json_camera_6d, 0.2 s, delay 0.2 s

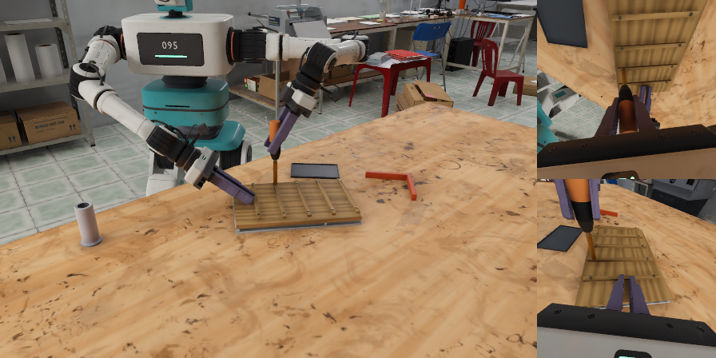R -52 47 1097, 81 55 20, -9 45 -89, 12. L 8 -88 1124, -48 83 30, 22 44 -87, 30. Base. Camera 580, 0 -89 -45
{"right": {"position": [-0.052, 0.047, 1.097], "rotation": [0.574, -0.706, -0.414, -0.088, 0.450, -0.889], "gripper": 0.012}, "left": {"position": [0.008, -0.088, 1.124], "rotation": [0.850, 0.353, 0.391, 0.219, 0.439, -0.872], "gripper": 0.030}, "base": [0.000, 0.000, 0.000]}

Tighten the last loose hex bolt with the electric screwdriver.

{"right": {"position": [-0.053, 0.059, 1.105], "rotation": [0.598, -0.690, -0.407, -0.082, 0.453, -0.888], "gripper": 0.012}, "left": {"position": [0.008, -0.091, 1.120], "rotation": [0.843, 0.350, 0.408, 0.232, 0.448, -0.864], "gripper": 0.000}, "base": [0.000, 0.000, 0.000]}
